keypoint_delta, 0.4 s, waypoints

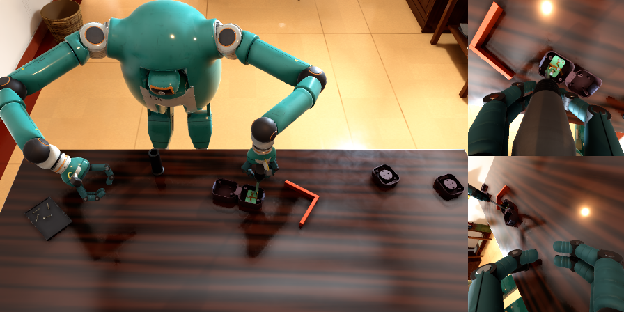R -387 1023 707, 69 72 -5, -60 53 -60, 20, tips 0 -19 129, 12 18 131, -12 18 131. L 92 1036 780, 0 99 10, -98 2 -18, 30, tips 0 25 146, 12 -22 147, -12 -22 146. Base. Camera 1935, 1 77 64, 100 -1 0

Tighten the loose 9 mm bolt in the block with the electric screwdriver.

R500500500502497503497502497t500500500i500500500m500500500 L500498506504501489495502487t500498499i500503499m500500500 B500500500
